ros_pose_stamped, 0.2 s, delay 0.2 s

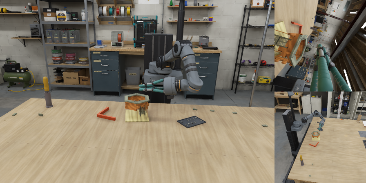R 542 -89 217, -17 -97 -16, 83 -23 50, 8. Base. Camera 1677 -6 595, -94 -9 -33, -10 100 0
pose: {position: {x: 0.5417, y: -0.0890, z: 0.2170}, orientation: {x: 0.692, y: 0.317, z: -0.370, w: 0.533}}
gripper: {position: 0.0085}
base: {forward: 0.0000, left: 0.0000, turn_left: 0.000}

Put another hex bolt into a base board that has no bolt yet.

pose: {position: {x: 0.5418, y: -0.0889, z: 0.2095}, orientation: {x: 0.686, y: 0.316, z: -0.375, w: 0.538}}
gripper: {position: 0.0066}
